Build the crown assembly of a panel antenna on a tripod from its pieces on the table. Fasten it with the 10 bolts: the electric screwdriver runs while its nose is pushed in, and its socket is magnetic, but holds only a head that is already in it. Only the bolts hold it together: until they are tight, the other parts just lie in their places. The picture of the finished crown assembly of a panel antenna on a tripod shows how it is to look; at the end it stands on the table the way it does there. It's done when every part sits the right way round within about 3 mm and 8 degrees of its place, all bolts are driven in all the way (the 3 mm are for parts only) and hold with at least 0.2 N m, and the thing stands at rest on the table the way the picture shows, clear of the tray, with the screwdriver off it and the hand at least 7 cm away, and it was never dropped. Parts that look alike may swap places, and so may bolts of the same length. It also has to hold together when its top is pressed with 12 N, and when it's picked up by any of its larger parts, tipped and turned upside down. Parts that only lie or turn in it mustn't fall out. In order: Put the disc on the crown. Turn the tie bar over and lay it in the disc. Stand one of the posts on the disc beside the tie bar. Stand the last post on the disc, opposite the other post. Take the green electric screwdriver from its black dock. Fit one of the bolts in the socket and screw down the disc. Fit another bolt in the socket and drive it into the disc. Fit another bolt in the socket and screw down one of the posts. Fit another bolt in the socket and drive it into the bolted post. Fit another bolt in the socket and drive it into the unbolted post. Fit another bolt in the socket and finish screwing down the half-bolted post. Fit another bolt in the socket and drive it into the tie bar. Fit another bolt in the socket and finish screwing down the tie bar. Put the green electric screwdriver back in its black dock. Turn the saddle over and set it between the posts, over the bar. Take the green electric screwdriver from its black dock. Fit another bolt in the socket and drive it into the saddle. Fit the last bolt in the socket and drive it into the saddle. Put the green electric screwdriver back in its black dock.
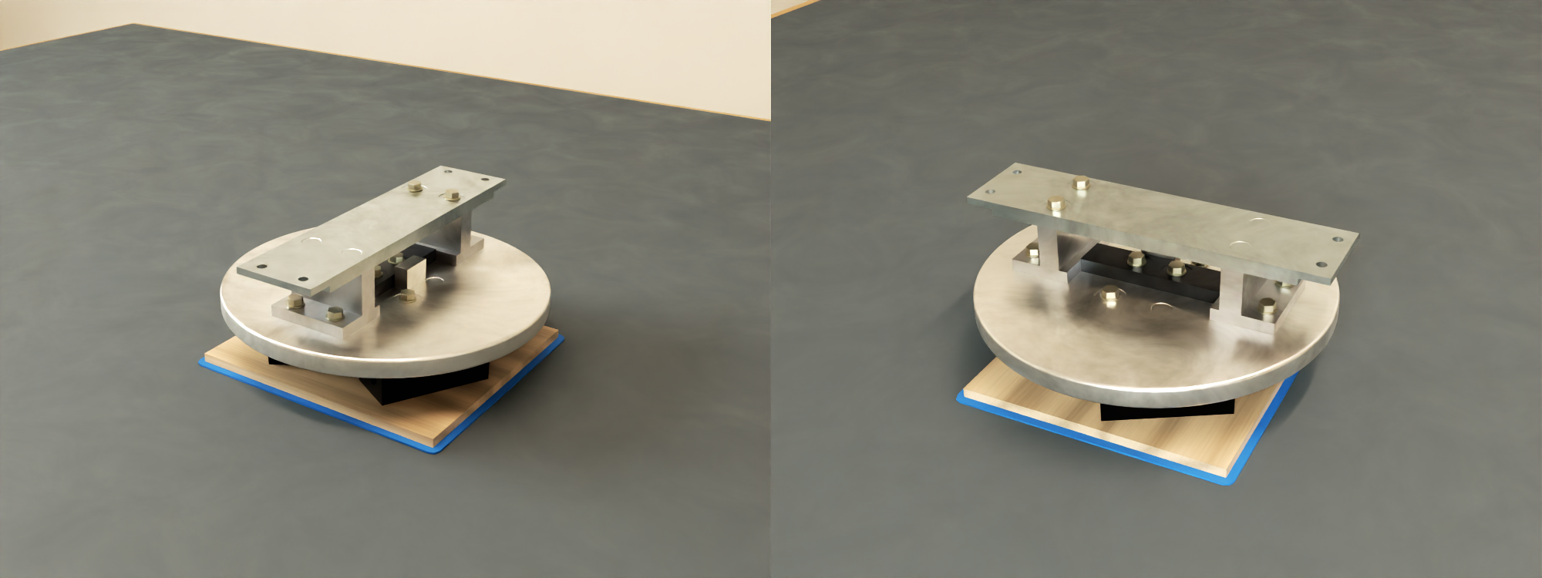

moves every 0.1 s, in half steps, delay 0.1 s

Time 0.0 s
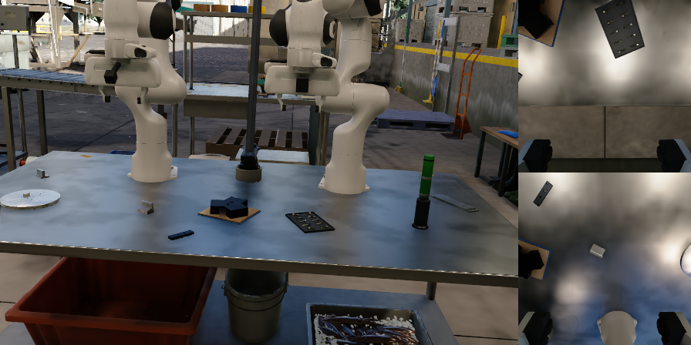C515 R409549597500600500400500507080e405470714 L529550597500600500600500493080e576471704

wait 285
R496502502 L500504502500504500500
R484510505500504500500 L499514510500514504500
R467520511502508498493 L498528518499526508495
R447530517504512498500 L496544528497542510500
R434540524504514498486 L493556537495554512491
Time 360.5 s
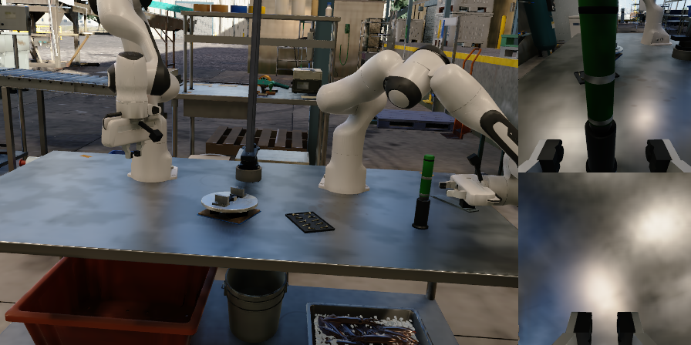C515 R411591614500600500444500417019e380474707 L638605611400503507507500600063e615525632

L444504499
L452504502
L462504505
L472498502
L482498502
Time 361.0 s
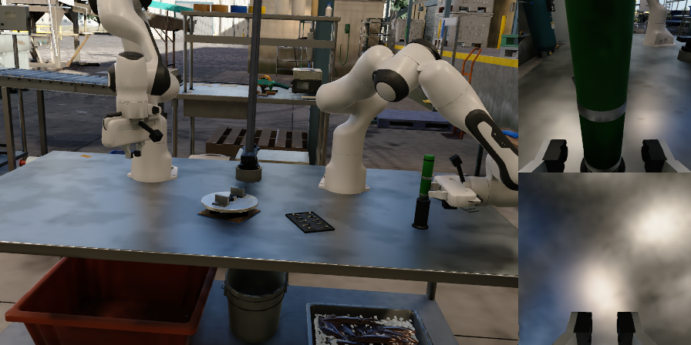C515 R411591614500600500444500417019e380474707 L625606611400503507507500600056e607521630

L490498499
L496500498
hold
L500500500500500500460
L500500500500500500460
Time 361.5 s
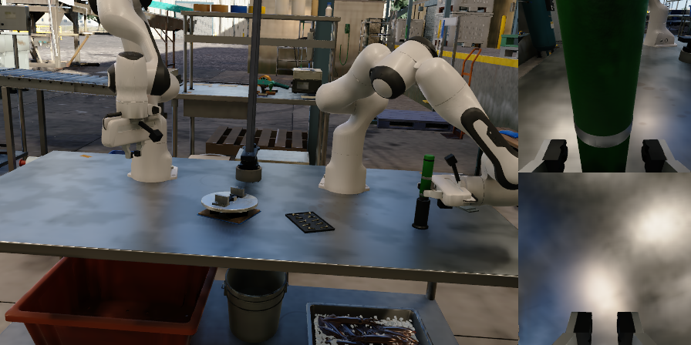C515 R411591614500600500444500417019e380474707 L623606611400503507507500600056e605519630

L500500500500500500460
L500500500500500500460
L500500502500500498470
hold
hold
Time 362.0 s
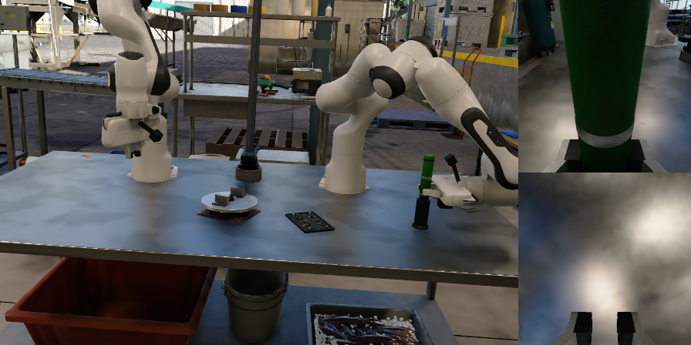C515 R411591614500600500444500417019e380474707 L623606611400504507507500600030e605519630

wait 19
R504496500500500500505 L500496502
R514486503 L502488502e494498499
R531472505500502500504 L502480502
R549458506500504500500 L500474500
R565446506500504500505 L498462500
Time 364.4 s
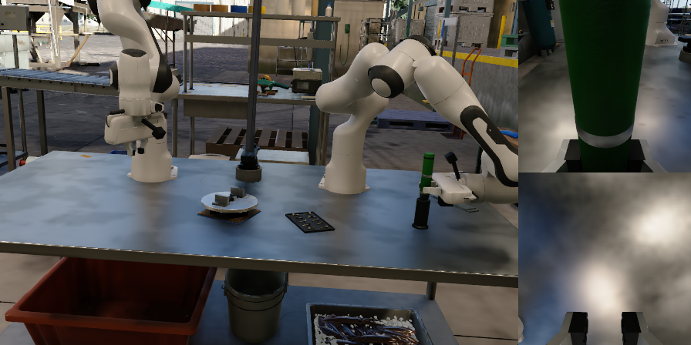C515 R414588614500600500443500418025e379474708 L623604612400504507507500600030e604518630

R577438507500506500500 L500446500
R581434507500506500505 L500432498
R579432507502504500500 L496424496
R577430509502504500506e498500500 L494426499500502502500e482458524
R579432513500506500500 L498440500
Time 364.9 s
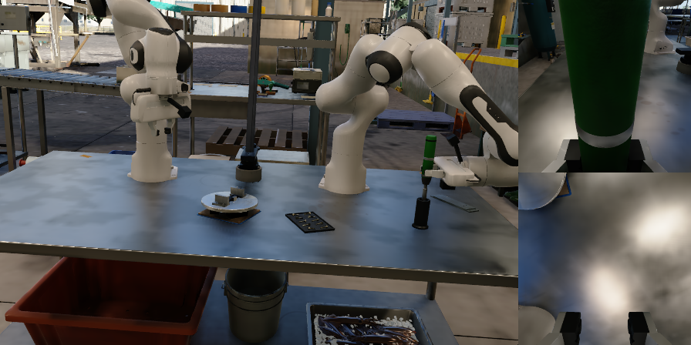C515 R433572616500600500439500421035e378474712 L622590611400504507507500600030e601508635

R582434515500506500505 L492452501
R582434515502504500500 L474452502
R579432513502504500505 L448452504
R579430513500506500500 L424464509e449446541
R581428513500506500506 L409480510
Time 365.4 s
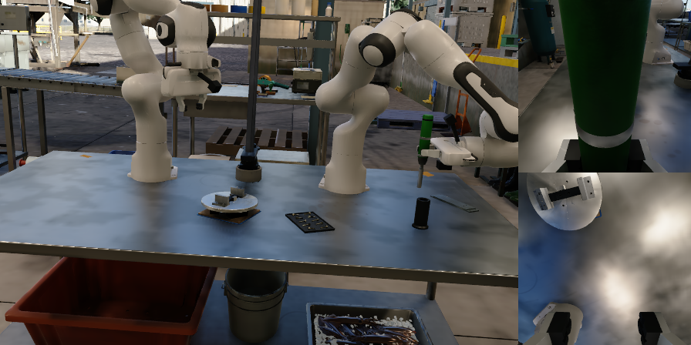C515 R454554620500600500435500424051e381473711 L616576612400503507507500600030e595497642

R585432511500506500500 L398492507
R587442511500504500505e542492480 L400496507
R581456509500504498500 L402496508
R563476509502504498500 L405494512e474456567
R533504505 L403496512
